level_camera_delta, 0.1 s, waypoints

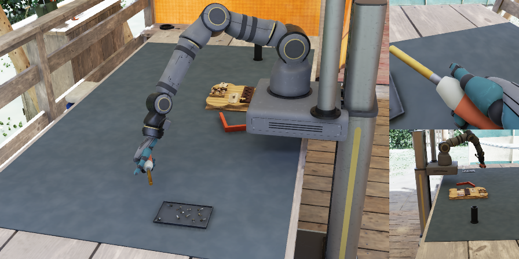R -154 780 1224, 38 86 -35, -91 28 -29, 0, tips 57 79 66, 18 26 69, 4 20 58. Base. Camera 831, -2 46 89, 100 4 0

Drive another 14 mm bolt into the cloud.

R538491497510527474500t498500502i500499492m501504493 B500500500
